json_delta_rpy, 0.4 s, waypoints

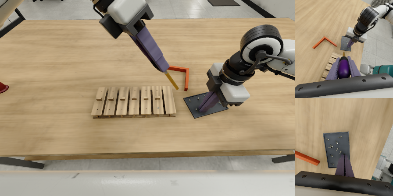R 374 -214 16, 0 7 -100, -100 -7 0, 2. L 403 -32 204, 0 -55 -83, -85 -44 29, 31. Base. Camera 142 0 413, 58 0 -82, 0 -100 0

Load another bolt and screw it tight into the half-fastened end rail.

{"right": {"position": {"x": 0.1, "y": -1.0, "z": 6.8}, "rotation": {"roll": 0.0, "pitch": -0.4, "yaw": 1.4}, "grip": 0.00}, "left": {"position": {"x": -0.1, "y": 0.2, "z": 0.3}, "grip": 0.00}, "base": {"forward": -0.2, "left": 0.0, "turn_left": 0.0}}
